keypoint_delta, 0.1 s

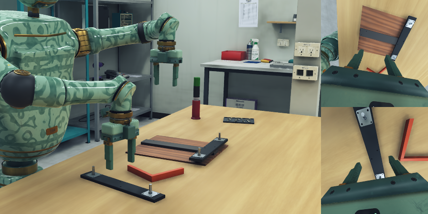R -110 422 1273, 0 100 0, 63 0 77, 80. L 23 244 1675, 0 100 0, 91 0 -41, 62. Base. Camera 502, 0 20 98, 100 -2 0

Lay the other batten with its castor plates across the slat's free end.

R500511500 B500500500
